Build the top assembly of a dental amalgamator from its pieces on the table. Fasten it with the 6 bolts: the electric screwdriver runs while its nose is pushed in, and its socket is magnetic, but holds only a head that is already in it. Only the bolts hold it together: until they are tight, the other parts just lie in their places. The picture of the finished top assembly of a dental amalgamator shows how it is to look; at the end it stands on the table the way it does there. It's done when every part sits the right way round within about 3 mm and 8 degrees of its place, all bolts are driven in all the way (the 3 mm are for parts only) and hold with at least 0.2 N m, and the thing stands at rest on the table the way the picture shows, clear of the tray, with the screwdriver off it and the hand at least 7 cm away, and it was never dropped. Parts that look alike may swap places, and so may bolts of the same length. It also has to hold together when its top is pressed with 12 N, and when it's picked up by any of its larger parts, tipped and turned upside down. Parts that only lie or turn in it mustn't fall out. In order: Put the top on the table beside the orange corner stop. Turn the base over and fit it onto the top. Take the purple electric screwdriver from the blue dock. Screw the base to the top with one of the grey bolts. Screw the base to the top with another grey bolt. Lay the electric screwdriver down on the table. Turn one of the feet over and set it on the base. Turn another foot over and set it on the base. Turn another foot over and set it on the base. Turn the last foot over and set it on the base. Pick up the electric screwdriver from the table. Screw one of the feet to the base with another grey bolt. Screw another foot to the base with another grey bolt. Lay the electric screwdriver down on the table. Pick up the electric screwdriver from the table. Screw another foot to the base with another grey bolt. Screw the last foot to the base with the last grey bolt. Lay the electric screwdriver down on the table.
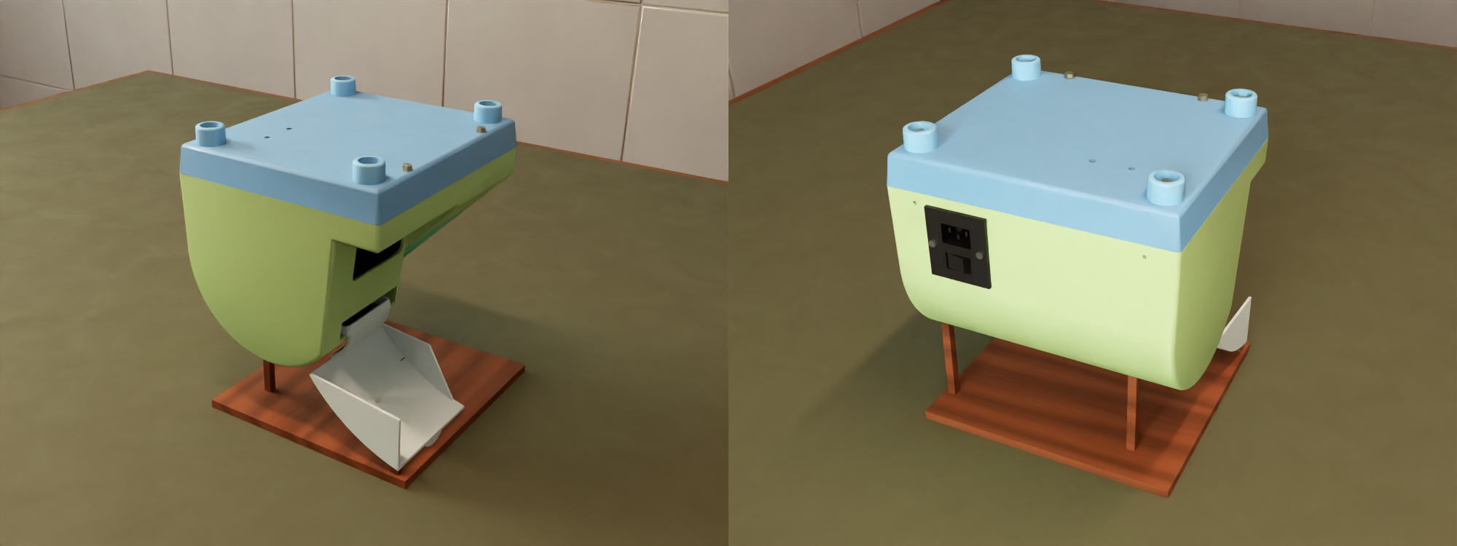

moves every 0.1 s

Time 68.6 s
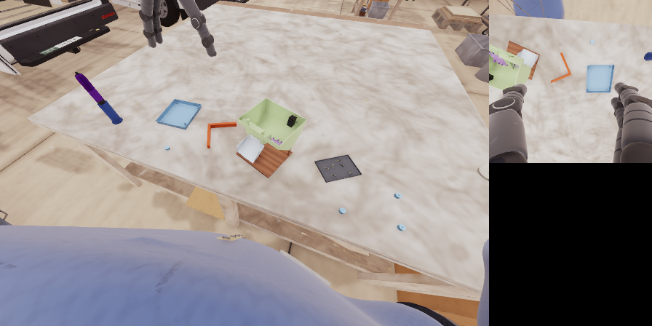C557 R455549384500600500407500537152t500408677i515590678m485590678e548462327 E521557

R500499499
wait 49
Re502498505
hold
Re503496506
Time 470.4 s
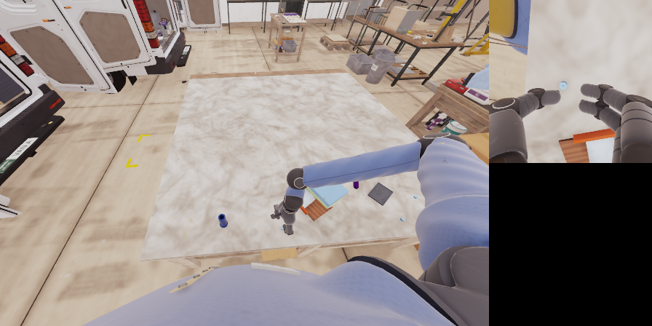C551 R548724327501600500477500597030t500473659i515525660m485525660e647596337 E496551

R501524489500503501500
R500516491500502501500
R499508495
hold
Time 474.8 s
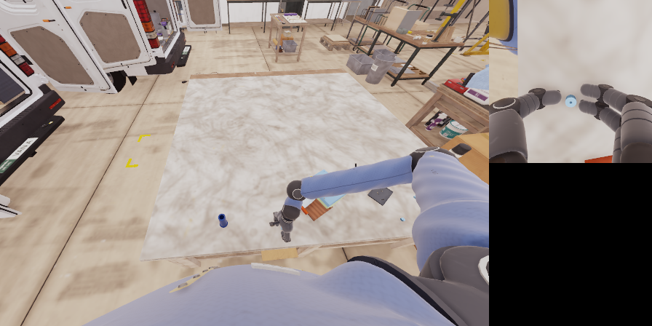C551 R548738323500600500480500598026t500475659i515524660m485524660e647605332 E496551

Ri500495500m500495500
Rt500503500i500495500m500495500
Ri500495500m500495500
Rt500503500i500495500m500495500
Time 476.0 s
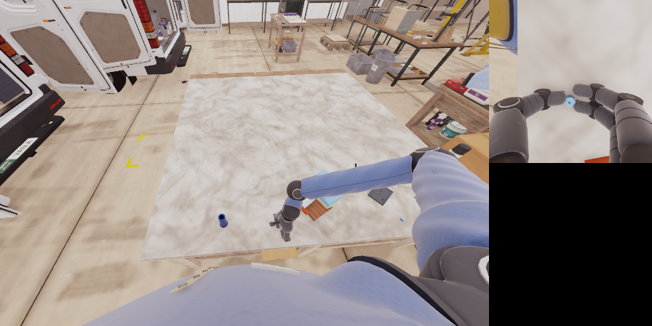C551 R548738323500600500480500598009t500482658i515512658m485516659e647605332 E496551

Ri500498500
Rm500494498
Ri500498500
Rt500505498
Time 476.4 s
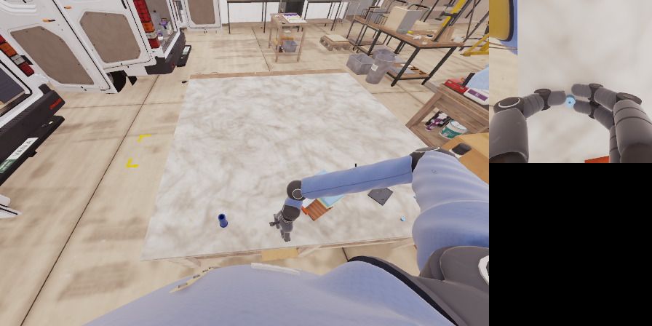C551 R548738323500600500480500598008t500482658i515510658m485515660e647605332 E496551

Rm500493497
hold
Rt500505498
R499498499
R499497499500500501500
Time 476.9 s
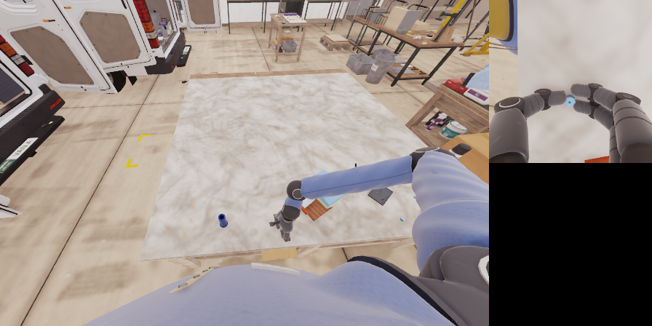C551 R548738323500600500480500598008t500482658i515509658m485516660e647605332 E496551

R499495499501501506500
R500493499502501511500
R502492498502502517500e548479453
R502493498503502522500
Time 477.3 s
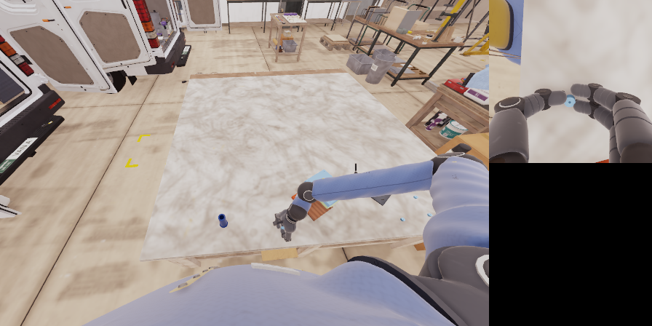C551 R548736323486599502482496598007t500483658i515509658m485516660e659600321 E496551

R501493500504502526500e552477435
R502494500505503529500
R502495501504504530500
R503497501504504530500
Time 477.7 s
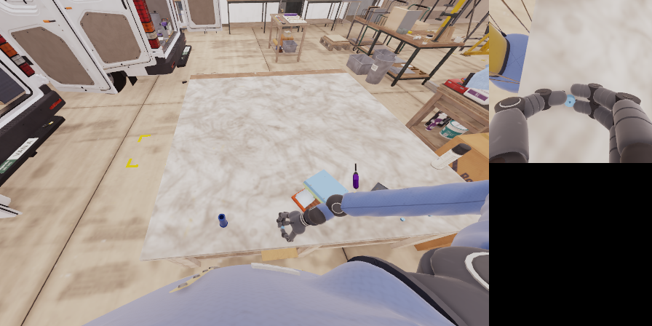C551 R547734324451587507490486598007t500483658i515509658m485515660e675594298 E496551

R503497501504504531500
R503498500503503531500e509504475
R503500499503503530500
R503501499503503530500
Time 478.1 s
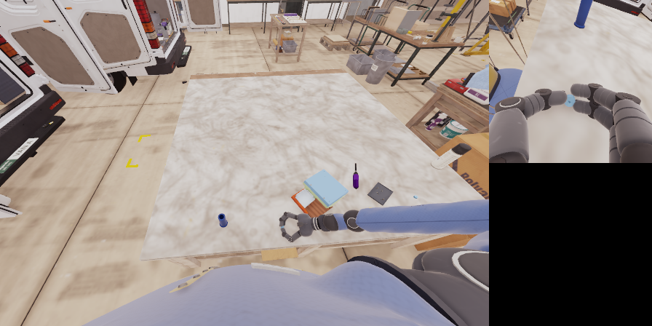C551 R548732325420559513501480598007t500483658i515509658m485515660e679595287 E496551

R503502497503502529500i500499500m500492497
R502502498503502525500
R500501498502502519500
R500500498501501513500
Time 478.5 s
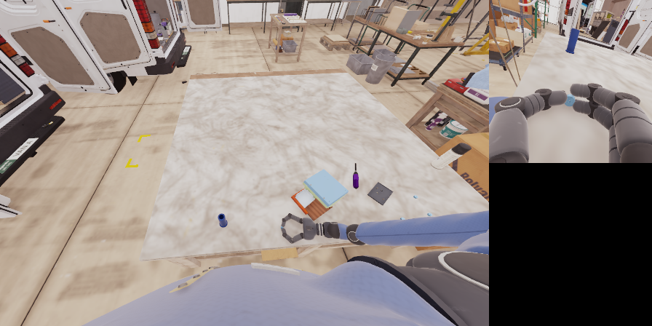C551 R548732324405528517511479597006t500483658i515508658m485515660e676606284 E496551

R499500498501500508500
Re496507501
R499499499
hold
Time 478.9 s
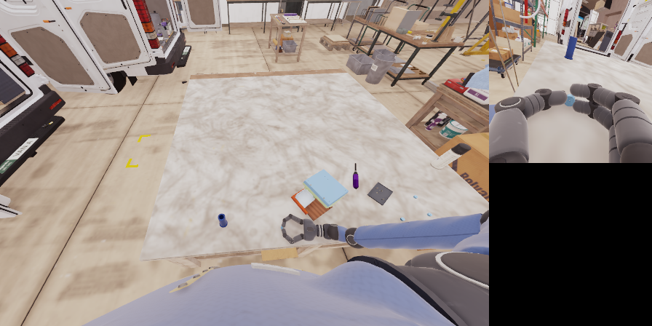C551 R548733324404521517512479597006t500483658i515508658m485515660e674609284 E496551

R499499499500501500500
hold
Rt500504498m500492496
hold
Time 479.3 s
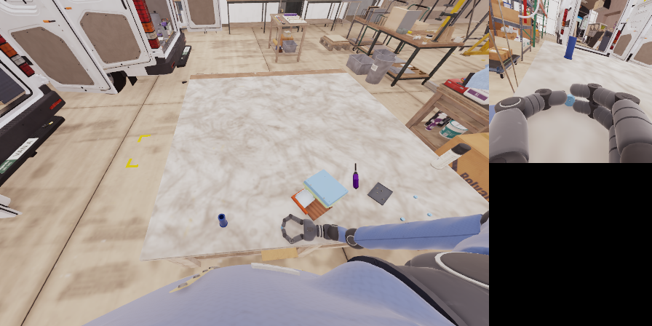C551 R548733324404521517513479597006t500483658i515508658m485515660e674610284 E496551

R499500499
R500502499
R500503499
R500504499500500501500
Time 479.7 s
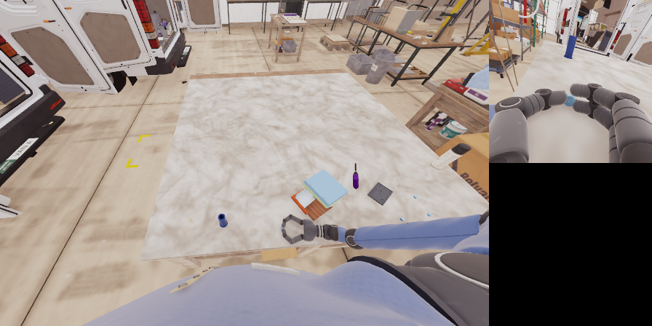C551 R549734324404521517513479597006t500483658i515508658m485515660e674610284 E496551

R499499499500500500500
hold
hold
hold
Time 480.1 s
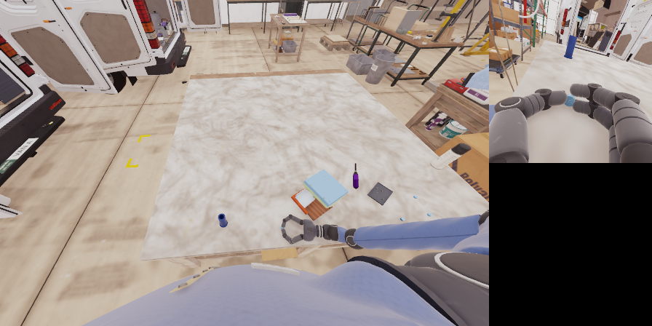C551 R548734324404521517513479597006t500483658i515508658m485515660e674610284 E496551

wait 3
R500499499t500502499m500496498
Rt500499500m500500501
Rt500498500i500502500m500502500
Rt500497500i500503500m500503500
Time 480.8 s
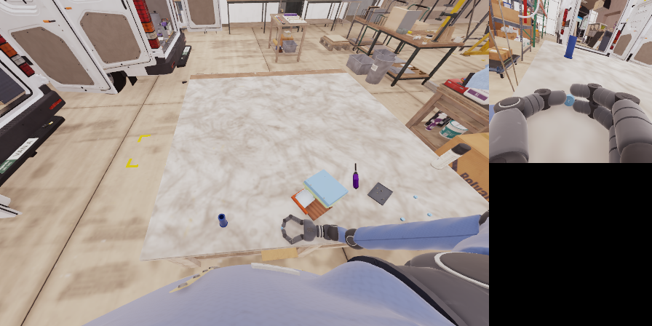C551 R549734324404521517513479597008t500481659i515509658m485515661e674610284 E496551

Rt500496500i500505500m500505500
Rt500492500i500512501m500510500
Ri500513502m500512500
Ri500511502m500508500
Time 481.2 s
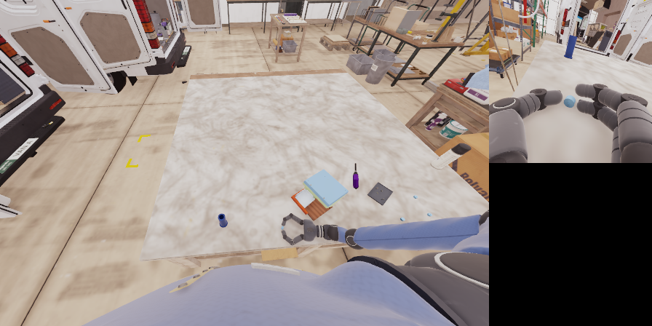C551 R549734324404521517513479597025t500475659i515519659m485524660e674610284 E496551

Rt500498501m500502500
hold
Rt500499500i500502500
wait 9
Rt500499501
R499498499
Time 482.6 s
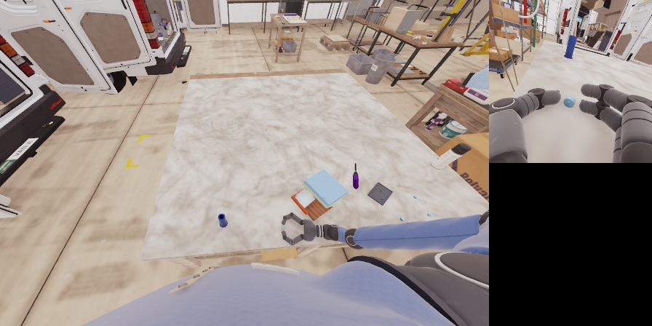C551 R549734324404521517513480597031t500473658i515526660m485526660e674610284 E496551

R499497499500500499500
R498495500500500495500
R498495500500499489500t500501500
R498495500500499483500
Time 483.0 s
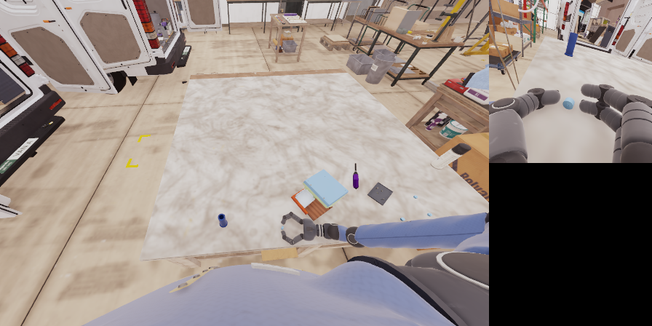C551 R548733324406528517511479597031t500472659i515526660m485526660e676606284 E496551

R497495499499498479500
R496496499498498475500
R497497499498497474500
R497497499498497473500e502481513
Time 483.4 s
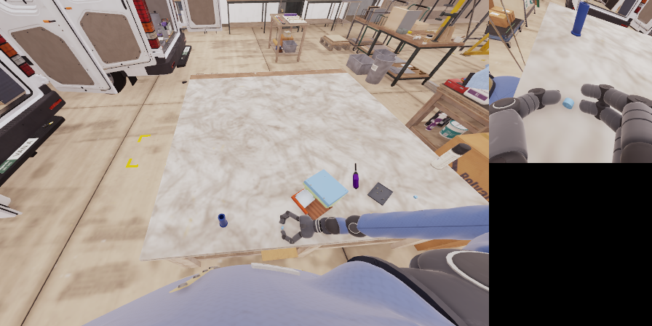C551 R548733324420558514502479598030t500473659i515526660m485526660e679595286 E496551

R497498499499496473500
R497498500499496473500
R496498499498496473500
R496499500497496473500e479505542
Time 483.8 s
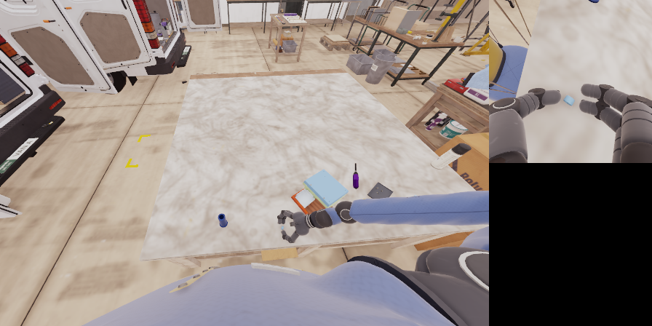C551 R548733324447584509490483598030t500473659i515526660m485526660e677593294 E496551

R494500501497495473500
R495502501497496474500
R495503500496496475500
R495503500496497476500e448526557
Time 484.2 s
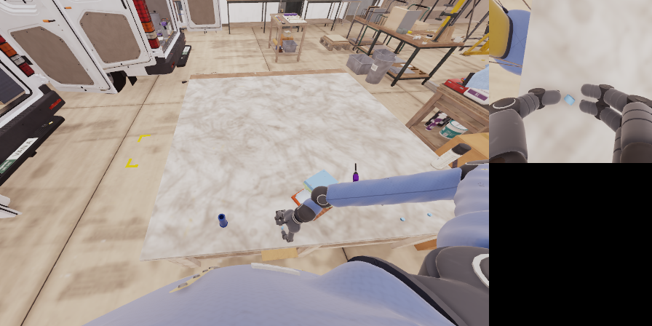C551 R547734323479598503479492598030t500473659i515526660m485526660e663598316 E496551

R495502501497497478500
R496502500498498483500
R497502500498499488500
R498501499498500493500
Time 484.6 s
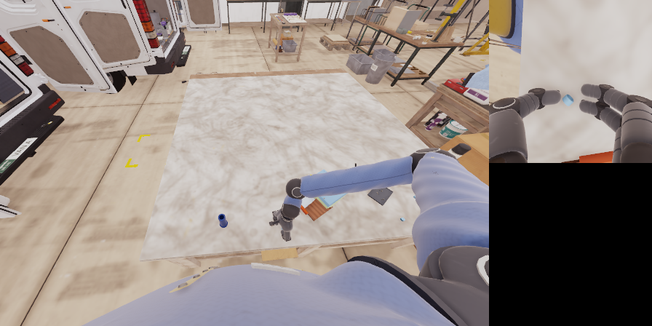C551 R548735324502600500475500597030t500473659i515526660m485526660e646606333 E496551

hold
hold
R498500499500500499500
hold
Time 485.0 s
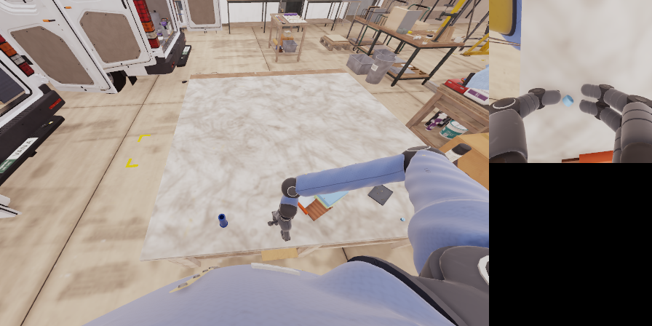C551 R547736324504600499475502597030t500473659i515526660m485526660e643607335 E496551

hold
hold
hold
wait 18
R499499499500502500500
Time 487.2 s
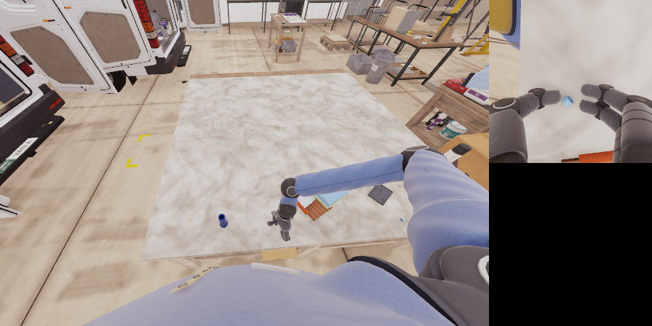C551 R547736324505600499475502597030t500473659i515526660m485526660e642607336 E496551

R500499499500505500500
R500500498500510500500
R501501498500515499500
R501502499500516499500
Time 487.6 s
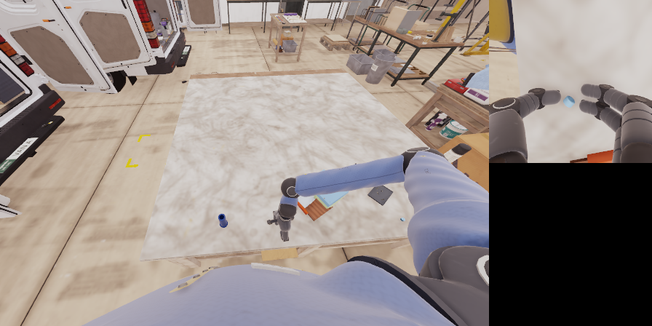C551 R548736324505600498489502599030t500473659i515526660m485526660e643608334 E496551

R500503500501513500500
R500503500501509500500
R499504499
R499505499
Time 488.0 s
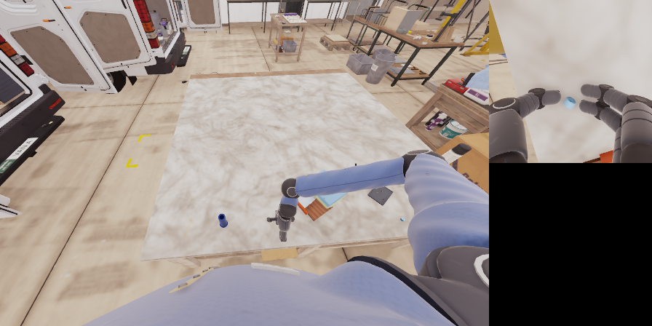C551 R548738324505600498503502600030t500473659i515525659m485526660e643609333 E496551

R499498499i500501502
hold
hold
hold
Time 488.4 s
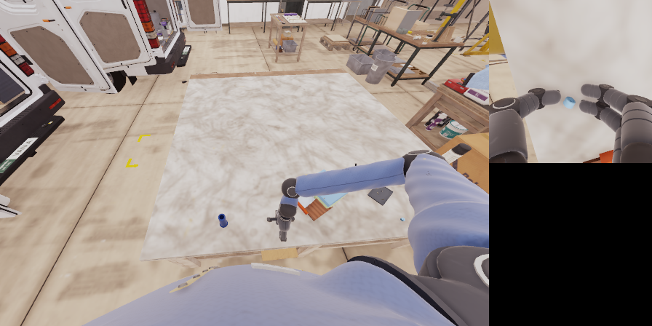C551 R548738324504600498503501600030t500473659i515526660m485526660e644609333 E496551

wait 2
R499500498t500505500i500495501m500495500
Ri500495500
Ri500495500m500495500
Rt500503500i500495500m500495500
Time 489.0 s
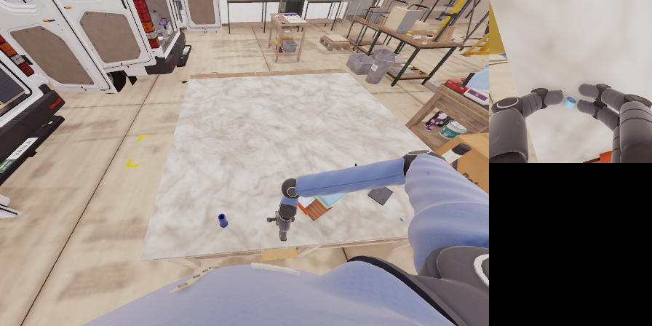C551 R548738324504600498503501600021t500478659i515521660m485522660e644609333 E496551

Rm500495500
Rt500503500i500496501m500495500
Rt500504500i500496501m500495500
Ri500496501m500495500
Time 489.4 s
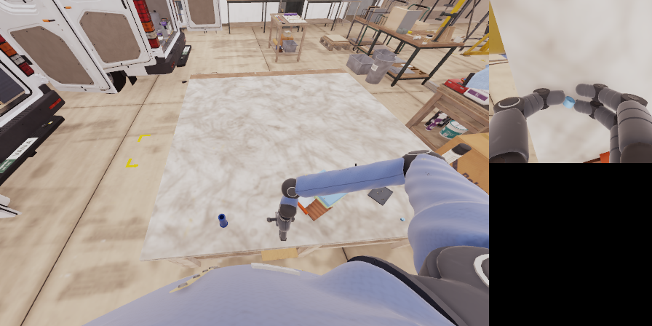C551 R548738324504600498503502600014t500481659i515517660m485516660e644609333 E496551

Rt500500499i500501500m500499499
Rt500501498i500500499m500498498
Rt500503497i500499498m500496497
Rt500504497i500498499
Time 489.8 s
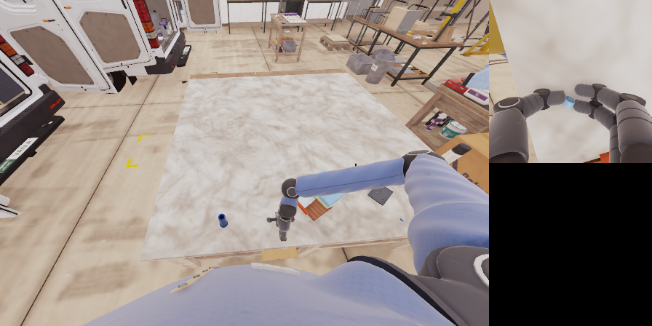C551 R548738324505600498503502600012t500481658i515515659m485515660e643609333 E496551

Rt500505498i500497499m500495498
hold
R499498499i500498500
Ri500498500m500494498
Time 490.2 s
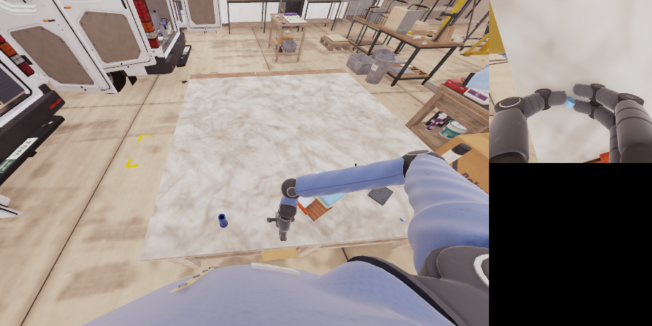C551 R548738324505600498503502600009t500483658i515512658m485516660e643609333 E496551

Rm500493497
Rt500504499
Ri500499500m500493497
hold
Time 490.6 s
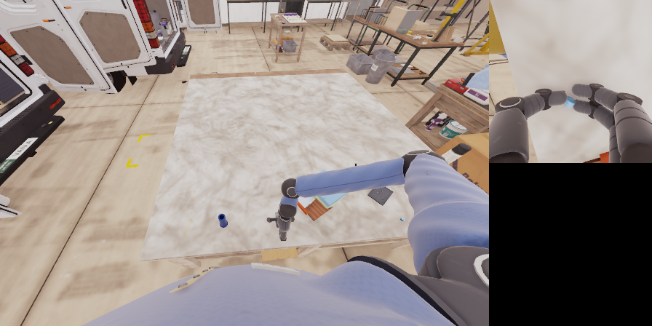C551 R548738324505600498503502600008t500483658i515511658m485515660e643609333 E496551

Ri500499500m500492497
Rt500505498
hold
hold
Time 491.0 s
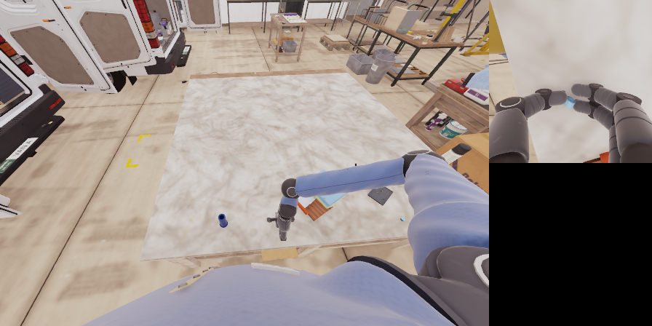C551 R548738324505600498503502600007t500483658i515510658m485515661e643609333 E496551

hold
Rm500492496
hold
hold
Rt500504498
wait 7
Rt500504499
hold
